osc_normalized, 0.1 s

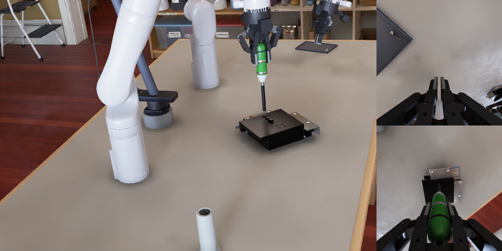R 377 -33 259, 2 -2 -100, 76 64 0, 31. L 435 619 89, -23 -38 -89, 57 -80 19, 6. Camera 810 -1582 851, -36 82 -44, 93 35 -12

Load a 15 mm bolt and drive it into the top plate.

[0.000, 0.000, 0.000, 0.000, 0.000, 0.000, 0.99, 0.018, 0.092, -0.004, 0.040, 0.029, 0.159, 0.82]
